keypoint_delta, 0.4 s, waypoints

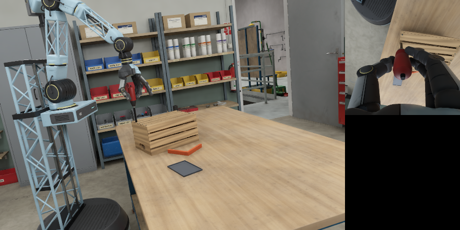R -242 179 1512, 2 100 2, 81 -3 58, 26, tips 0 -27 175, 30 14 177, 0 22 177, -30 95 176. Base. Camera 1250, -3 20 98, 99 13 0

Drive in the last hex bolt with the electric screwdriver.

R499496501512499507489500490t500523491i500482493m500483494r500501500 B500500500
